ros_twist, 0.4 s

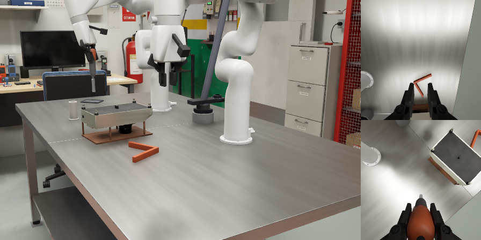R 448 -230 309, -23 20 -95, 66 75 0, 34. L 441 481 290, 0 0 -100, 100 0 0, 25. Camera 983 1499 439, -48 -84 -23, -87 50 0

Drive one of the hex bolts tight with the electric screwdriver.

right_twist: {linear: {x: -0.126, y: 0.184, z: 0.033}, angular: {x: -0.01, y: 0.00, z: -0.34}}
right_gripper: {position: 0.000}
left_twist: {linear: {x: 0.000, y: -0.001, z: 0.000}, angular: {x: 0.00, y: 0.00, z: 0.00}}
left_gripper: {position: 0.025}
